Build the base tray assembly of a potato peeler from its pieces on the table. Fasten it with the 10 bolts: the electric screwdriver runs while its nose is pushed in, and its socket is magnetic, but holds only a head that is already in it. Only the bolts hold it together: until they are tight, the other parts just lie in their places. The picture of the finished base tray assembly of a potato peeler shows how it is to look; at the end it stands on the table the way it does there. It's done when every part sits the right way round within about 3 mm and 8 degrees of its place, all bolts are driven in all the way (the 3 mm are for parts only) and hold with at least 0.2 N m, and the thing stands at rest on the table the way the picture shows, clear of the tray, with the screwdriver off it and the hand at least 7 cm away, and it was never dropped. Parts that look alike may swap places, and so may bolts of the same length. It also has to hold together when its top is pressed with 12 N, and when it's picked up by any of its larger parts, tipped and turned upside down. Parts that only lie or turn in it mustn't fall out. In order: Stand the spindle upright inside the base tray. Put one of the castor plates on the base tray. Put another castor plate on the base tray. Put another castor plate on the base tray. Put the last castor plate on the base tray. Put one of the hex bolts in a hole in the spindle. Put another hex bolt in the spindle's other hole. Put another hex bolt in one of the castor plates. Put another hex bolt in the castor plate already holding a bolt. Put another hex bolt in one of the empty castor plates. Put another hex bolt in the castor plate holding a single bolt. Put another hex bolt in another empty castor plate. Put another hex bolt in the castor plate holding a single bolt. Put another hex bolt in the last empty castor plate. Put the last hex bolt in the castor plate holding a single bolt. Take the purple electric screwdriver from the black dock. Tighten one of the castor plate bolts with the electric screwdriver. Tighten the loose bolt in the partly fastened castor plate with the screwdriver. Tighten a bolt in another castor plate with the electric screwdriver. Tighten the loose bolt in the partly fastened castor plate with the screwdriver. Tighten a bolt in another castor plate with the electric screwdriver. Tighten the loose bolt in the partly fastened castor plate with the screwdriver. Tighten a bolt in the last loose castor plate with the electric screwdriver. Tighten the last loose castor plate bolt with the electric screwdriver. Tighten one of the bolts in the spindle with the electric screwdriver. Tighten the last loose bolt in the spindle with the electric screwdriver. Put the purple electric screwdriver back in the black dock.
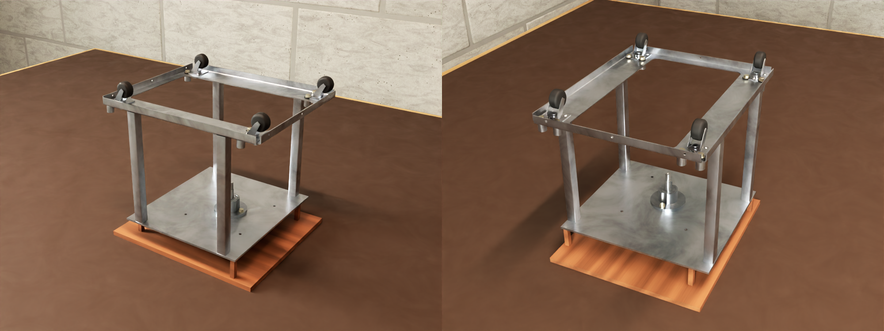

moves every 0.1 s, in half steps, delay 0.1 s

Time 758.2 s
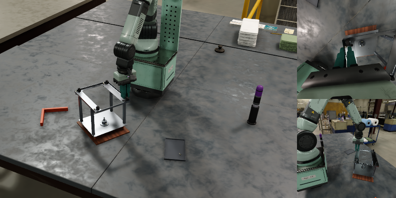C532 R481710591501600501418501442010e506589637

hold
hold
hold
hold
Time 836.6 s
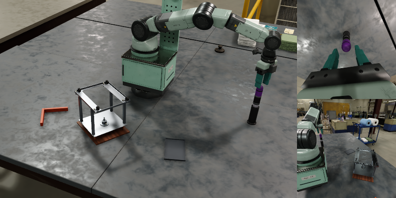C532 R646701615500600500580500560052e572627643

R497562502
R500560503
R500552500
R500542500
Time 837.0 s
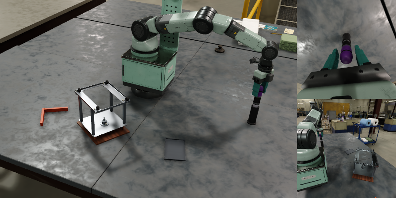C532 R646715616499600500580500560052e572631641

R500530500
R500516500
R502506499
R500502500
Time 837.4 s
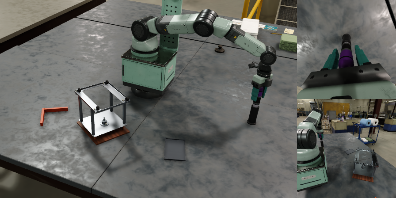C532 R646720616499600500580500560052e573634640

hold
R500500500500500500460
R500500500500500500460
R500500500501500502460
R500500500500500500460
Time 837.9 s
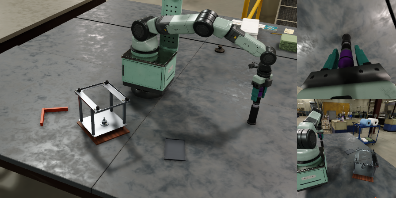C532 R646721616499600500580500560045e573634640

R500500500500500500467
hold
hold
hold
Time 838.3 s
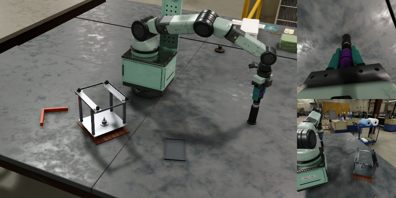C532 R646721616499600500580500560033e573635640

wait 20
R500496500
R500490500
R500478500
R502464499
R502446499
R502432499
